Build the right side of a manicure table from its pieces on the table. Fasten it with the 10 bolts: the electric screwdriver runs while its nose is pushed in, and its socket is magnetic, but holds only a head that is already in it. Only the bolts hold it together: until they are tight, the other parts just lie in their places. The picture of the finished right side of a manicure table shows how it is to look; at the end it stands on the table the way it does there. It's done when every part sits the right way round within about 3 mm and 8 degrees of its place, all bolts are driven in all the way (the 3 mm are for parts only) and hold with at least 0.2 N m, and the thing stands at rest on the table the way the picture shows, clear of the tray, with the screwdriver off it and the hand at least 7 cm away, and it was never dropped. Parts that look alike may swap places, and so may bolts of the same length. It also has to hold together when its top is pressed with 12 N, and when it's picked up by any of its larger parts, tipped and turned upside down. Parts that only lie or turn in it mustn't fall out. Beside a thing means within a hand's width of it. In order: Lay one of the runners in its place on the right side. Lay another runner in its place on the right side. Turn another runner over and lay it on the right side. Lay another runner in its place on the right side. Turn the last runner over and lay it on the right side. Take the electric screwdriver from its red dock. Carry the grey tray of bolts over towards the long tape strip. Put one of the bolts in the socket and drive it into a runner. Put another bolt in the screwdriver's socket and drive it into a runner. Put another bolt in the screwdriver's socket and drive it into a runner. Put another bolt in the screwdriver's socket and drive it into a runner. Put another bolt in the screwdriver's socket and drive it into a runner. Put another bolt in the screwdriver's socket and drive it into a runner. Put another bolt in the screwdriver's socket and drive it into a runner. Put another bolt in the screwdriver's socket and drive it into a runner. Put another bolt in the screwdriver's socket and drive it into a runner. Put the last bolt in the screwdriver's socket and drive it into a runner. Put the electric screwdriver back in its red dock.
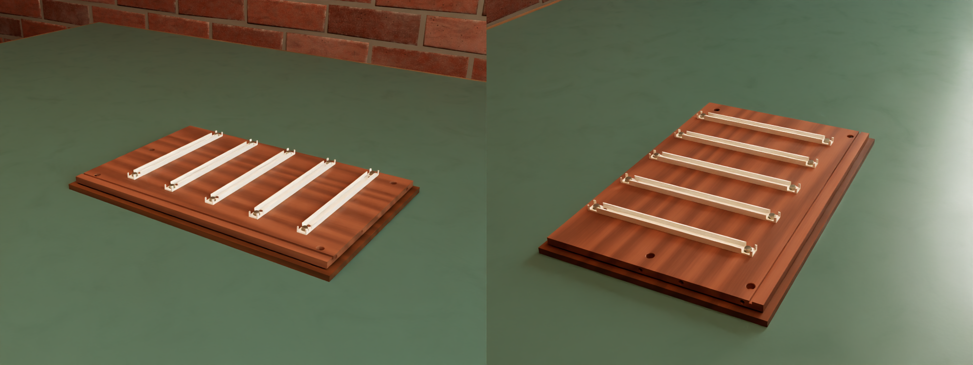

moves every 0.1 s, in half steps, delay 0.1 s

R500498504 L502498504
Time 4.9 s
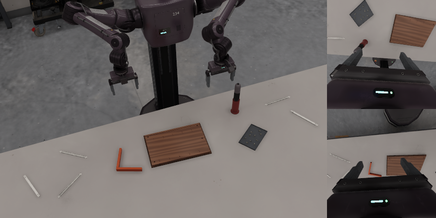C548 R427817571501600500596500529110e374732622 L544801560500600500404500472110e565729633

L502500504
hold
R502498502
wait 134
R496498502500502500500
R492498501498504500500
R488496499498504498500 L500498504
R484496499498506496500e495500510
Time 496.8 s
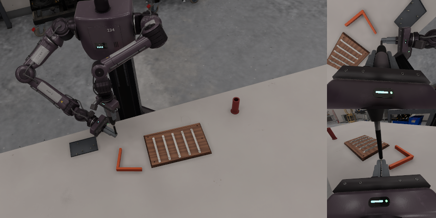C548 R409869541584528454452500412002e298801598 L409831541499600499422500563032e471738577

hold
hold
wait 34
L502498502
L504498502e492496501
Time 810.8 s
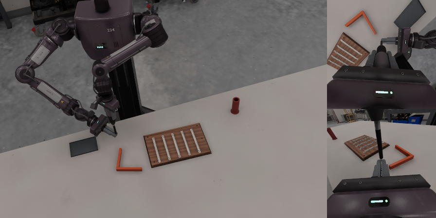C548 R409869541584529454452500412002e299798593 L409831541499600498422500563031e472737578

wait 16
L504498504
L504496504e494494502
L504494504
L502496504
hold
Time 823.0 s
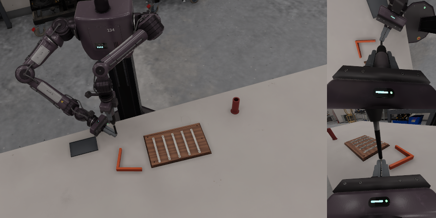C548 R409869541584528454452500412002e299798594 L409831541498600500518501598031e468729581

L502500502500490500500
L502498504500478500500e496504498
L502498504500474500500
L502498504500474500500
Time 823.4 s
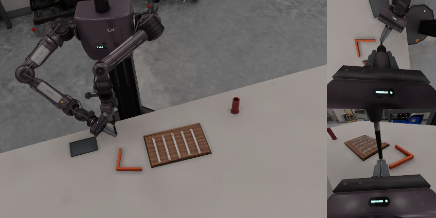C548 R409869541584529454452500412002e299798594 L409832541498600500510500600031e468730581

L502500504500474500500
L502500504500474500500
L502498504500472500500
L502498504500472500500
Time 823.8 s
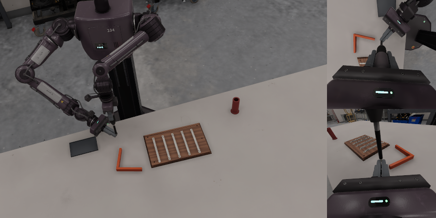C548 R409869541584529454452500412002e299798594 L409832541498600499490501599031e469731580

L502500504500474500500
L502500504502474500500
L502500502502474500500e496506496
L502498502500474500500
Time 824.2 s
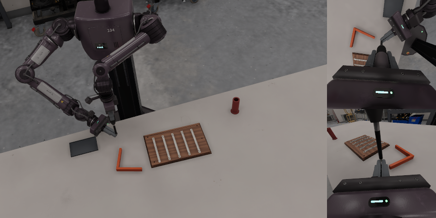C548 R409869541584529454452500412002e299798594 L409832541498600499469501595031e471733579

L502498504500474498500
L502498504500472500500
L504500504500472500500
L504500502502474500500
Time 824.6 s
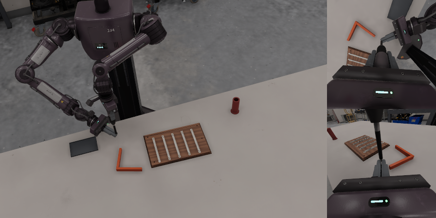C548 R409869541584529454452500412002e299798594 L409831541498600498449501586031e471734579

L504498502502474500500
L502498502500474498500
L502498504500474498500
L502498504500474500500e496504496
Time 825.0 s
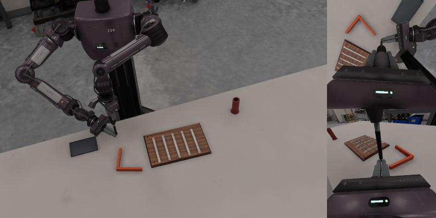C548 R409869541584529454452500412002e299798593 L410832541499600498433500574031e472736578

L502498504500474500500
L502500504502476498500
L502500504502496498500
L502498504500518500500
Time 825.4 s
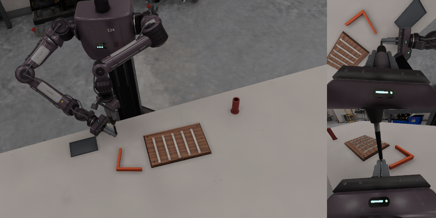C548 R409869541584529454452500412002e299798594 L410832541499600498419500559031e472737578

L502496504500512500500
L502498504502496500500
hold
hold
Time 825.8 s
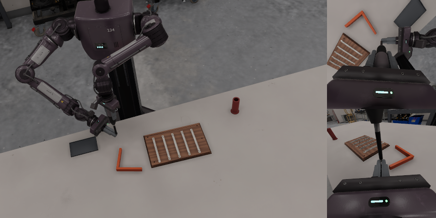C548 R409869541584528454452500412002e299798594 L410832541499600498423500563031e472737578

hold
hold
hold
hold
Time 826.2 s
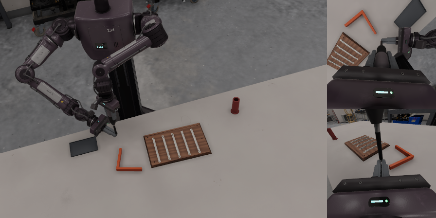C548 R409869541584528454452500412002e299798594 L410832541499600498422500563031e472737578

hold
hold
hold
hold
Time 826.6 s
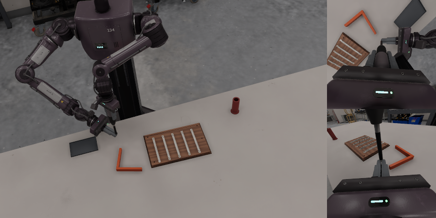C548 R409869541584528454452500412002e299798594 L409832541499600498422500563031e472737578

hold
hold
hold
hold
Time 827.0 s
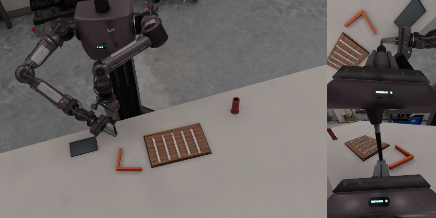C548 R409869541584528454452500412002e299798594 L409832541499600498422500563031e472737578

hold
hold
hold
hold
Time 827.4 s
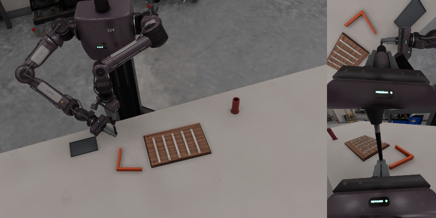C548 R409869541584528454452500412002e299798594 L409832541499600498422500563031e472737578

hold
hold
hold
hold
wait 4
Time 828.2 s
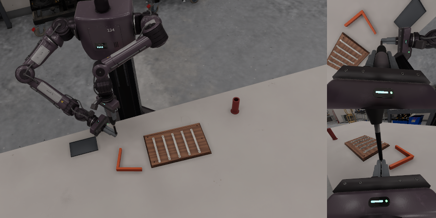C548 R409869541584528454452500412002e299798594 L409832541499600498422500563031e472737578

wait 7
R502500502500500500515
R502500502500500500512
hold
hold
hold
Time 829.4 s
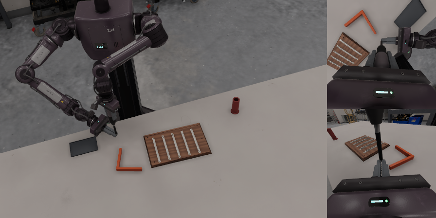C548 R409869541584528454452500412006e299798594 L410832541499600498422500563031e472737578

hold
hold
hold
hold
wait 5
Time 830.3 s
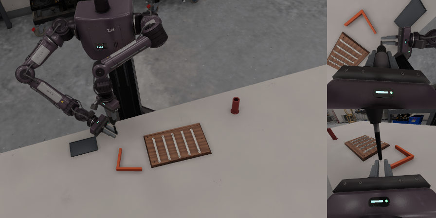C548 R409869541584528454452500412014e299798593 L410832541499600499422500563031e472737578

hold
hold
hold
hold
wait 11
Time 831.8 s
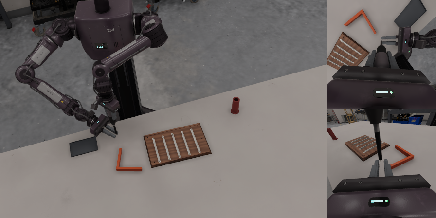C548 R409869541584528454452500412014e299798593 L410832541499600499422500563031e472737578

hold
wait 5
R500498502
R496496504
R491494507 L502496502
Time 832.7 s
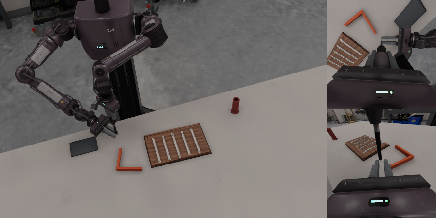C548 R409869541584528454452500412014e299798594 L410832541499600499422500563031e472737578

R483492511 L502492502
R475490516 L504490502
R465486519500500504500 L510492499
R456482522505500510536 L519494492
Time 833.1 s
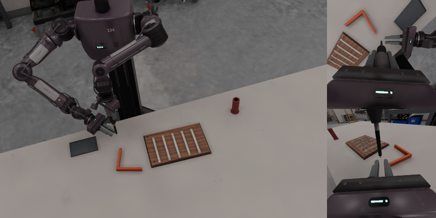C548 R404867544584529454452500412014e296796596 L410831541499600499422500563031e472737578

R441482521512500521500 L539500481
R428480522517500531500 L556508469e522502504
R418478523521500540500e453420544 L573516458
R407478522526498546500 L584518453
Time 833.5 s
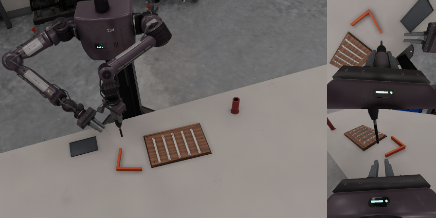C548 R390863548577548458452500412025e286784604 L419833535499600499422500563031e476737579

R403478520528498550500 L586518453
R401478520528500552500 L586518453
R397476520528500552500 L584514453
R395472523528500552500 L584510453e520524496
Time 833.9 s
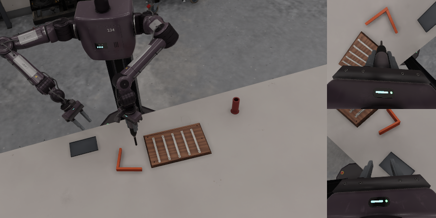C548 R368858553553580471452500412050e278771614 L439837524499600499422500563031e483740579

R397470522528500552500 L586506453
R399470520528498552500 L586506453
R407472518524500548500e522464456 L575506458e501530492
R421474514521500540500 L562510467
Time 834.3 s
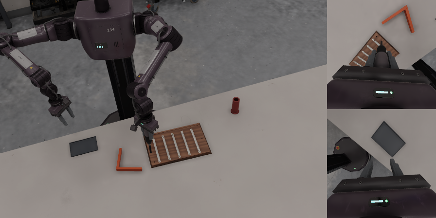C548 R346852557519598490453500412050e279764613 L457840513499600499422500563031e487744579

R443480511516500529500 L542514478
R464488507509500517500 L525514488
R482494505505500510500 L512514497
R494498504 L502514502
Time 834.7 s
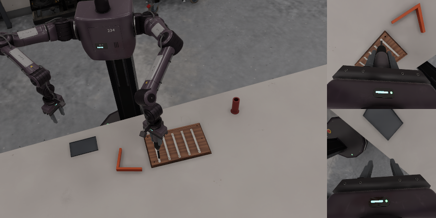C548 R335849559501600500452500412050e282759608 L465843508499600499422500563031e488749578

L500510504e495520492
L500506504
L500504504
L500502502
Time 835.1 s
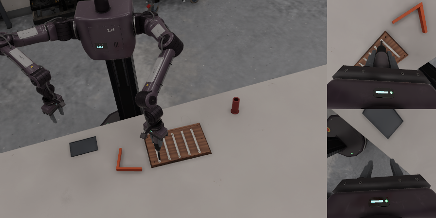C548 R335849559500600500452500412050e282758607 L465846508499600499422500563031e488752577

hold
L500498504
hold
hold
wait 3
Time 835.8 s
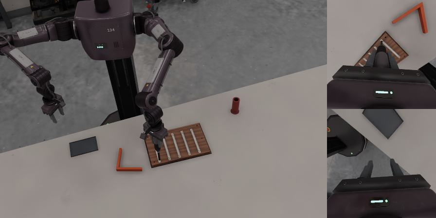C548 R335849559500600500452500412050e282758607 L465847508499600499422500563031e488753577

hold
hold
hold
hold
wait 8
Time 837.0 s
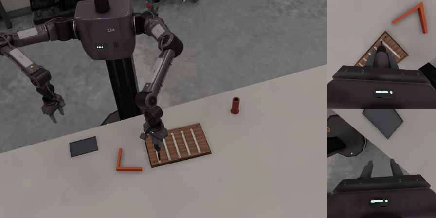C548 R335849559500600500452500412050e282758607 L465847508499600499422500563031e488753577

hold
hold
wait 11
L500498502
L498500502
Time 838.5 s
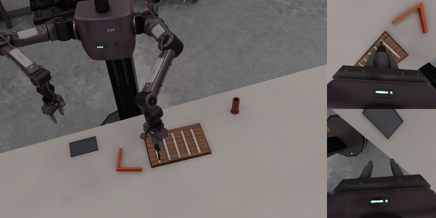C548 R335849559500600500452500412050e282758607 L465847508499600499422500563031e488753577

L498504504
L498504504
L500504502
L500502502
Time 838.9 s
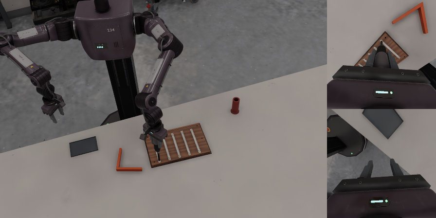C548 R335849559500600500452500412050e282758607 L465848508499600499422500563031e488753577

L500502504
L500504504
hold
hold
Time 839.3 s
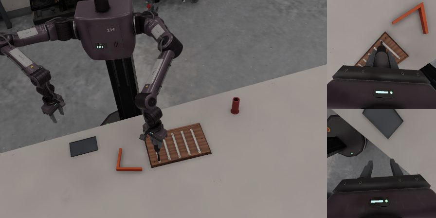C548 R335849559500600500452500412050e282758607 L465848507499600498422500563031e487754576

hold
hold
hold
hold
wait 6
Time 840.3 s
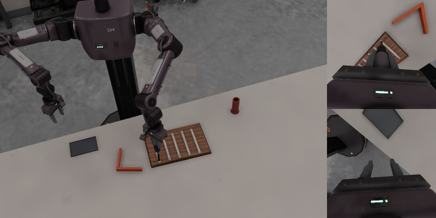C548 R335849559500600500452500412050e283758607 L465848507499600499422500563031e487754576

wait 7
L502502504
L502498504
hold
hold
L504498504
L504498506
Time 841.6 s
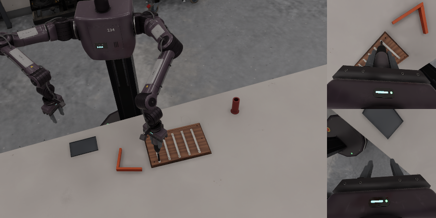C548 R335849559500600500452500412050e282758607 L465848507499600499422500563031e488754577

hold
L500498502
L500500502
L498500502
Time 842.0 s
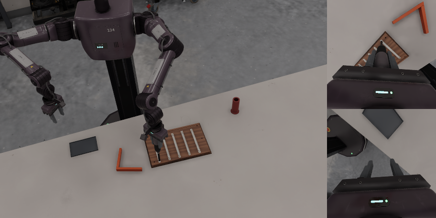C548 R335849559500600500452500412050e282758607 L465849508499600499422500563031e488754577

L500498502
hold
hold
hold
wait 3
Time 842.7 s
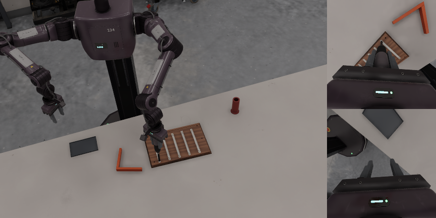C548 R335849559500600500452500412050e282758607 L465849507499600499422500563031e488754576

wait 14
L500498504
L500500504
L500502504
L500502502
L500504502
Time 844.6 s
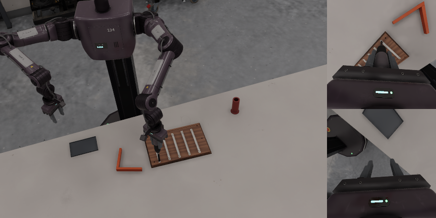C548 R335849559500600500452500412050e282758607 L465849507499600499422500563031e488754576

L500508502
hold
hold
hold
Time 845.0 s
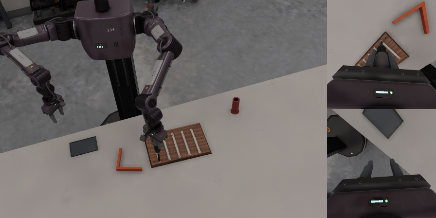C548 R335849559500600500452500412050e283758607 L465850507499600499422500563031e487755576

hold
hold
hold
hold
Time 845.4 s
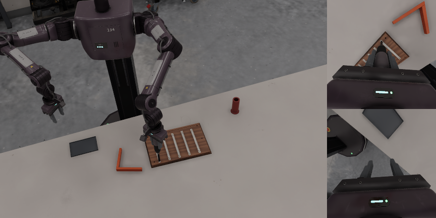C548 R335849559500600500452500412050e283758607 L465850507499600499422500563031e487755576

hold
hold
hold
L500506504
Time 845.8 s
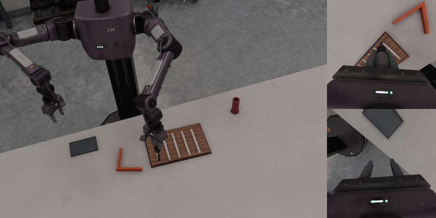C548 R335849559500600500452500412050e283758607 L465850507499600499422500563031e487755576

hold
hold
L500508504
L502510504
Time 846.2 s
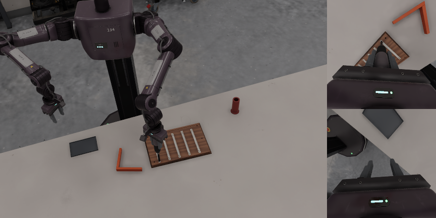C548 R335849559500600500452500412050e283758607 L465850507500600499422500563031e487755576

L502512504
L500512504
L500512504
L500512504
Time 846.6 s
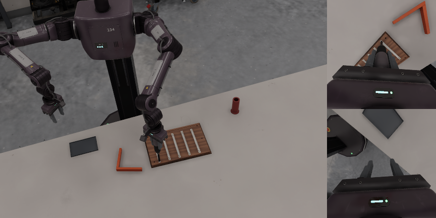C548 R335849559500600500452500412050e283758606 L465851508500600499422501563031e487755576

hold
hold
L500512504
hold
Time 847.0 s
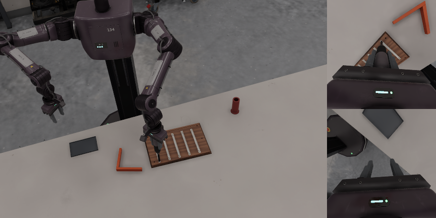C548 R335849559501600500452500412050e283758606 L465851508500600499422501563031e487755576

L500512504
hold
hold
hold
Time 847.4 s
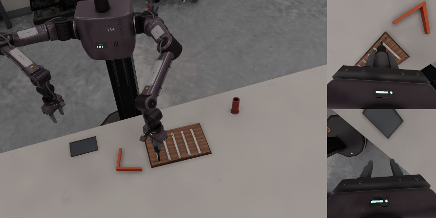C548 R334849559501600500452500412050e283758606 L465851508500600499422501563031e487755576

hold
hold
hold
hold
